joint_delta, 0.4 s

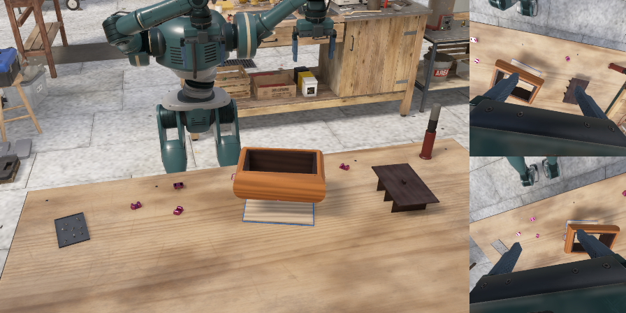R joints 115 7 -77 76 -69 110 -104, 416 20 457, 0 0 -100, 0 100 0, 110. L joints -21 131 33 85 127 -98 17, 428 382 457, 0 0 -100, 0 100 0, 110. Torso joints 405. Base. Camera 1871 -62 994, -84 10 -53, 13 99 -3

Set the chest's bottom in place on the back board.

R500499500499500500500500 L500499500500500500499500 B517561464
